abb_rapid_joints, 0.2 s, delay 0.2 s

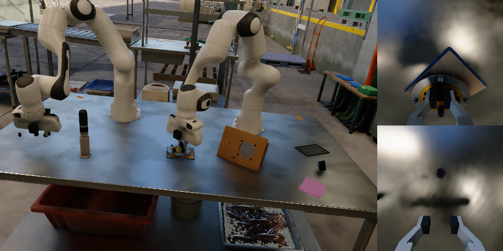R joints -75 33 37 129 -43 44 -4, 442 -651 800, -25 0 -97, 0 100 0, 30. L joints 50 25 -3 138 5 17 2, 397 5 799, -1 0 -100, 65 76 -1, 10. Camera 1668 50 1460, -91 -2 -40, -6 99 9
T_ROB_R: MoveAbsJ [-74.7,32.9,36.8,129.0,-42.9,44.0,-4.3], vmax, fine, tool0;
T_ROB_R: g_MoveTo 30.1;
T_ROB_L: MoveAbsJ [50.2,24.7,-3.0,137.8,5.5,17.5,1.8], vmax, fine, tool0;
T_ROB_L: g_MoveTo 10.0;

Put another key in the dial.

T_ROB_L: MoveAbsJ [50.2,25.6,-2.8,137.6,5.5,16.8,1.7], vmax, fine, tool0;
T_ROB_L: g_MoveTo 0.3;
